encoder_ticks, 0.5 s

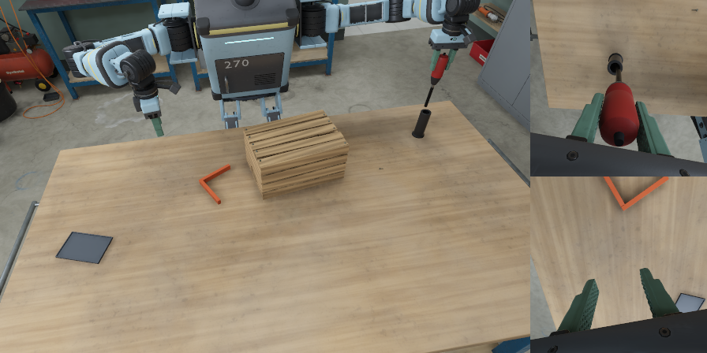R joints 121 66 -81 117 98 -101 -48, 430 -328 266, 0 0 -100, 99 16 0, 52. L joints 124 96 -77 91 90 -112 -14, 335 638 304, 0 0 -100, -15 -99 0, 37. Torso joints 418. Base. Camera 1331 -89 931, -68 7 -73, 14 99 -4
3422,2804,1127,3379,3165,896,1505,52,3464,3137,1177,3087,3072,772,1894,37,418,0,0,2048

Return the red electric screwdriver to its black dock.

3422,2804,1126,3379,3164,896,1505,52,3450,3145,1167,3077,3067,797,1875,27,418,0,0,2048
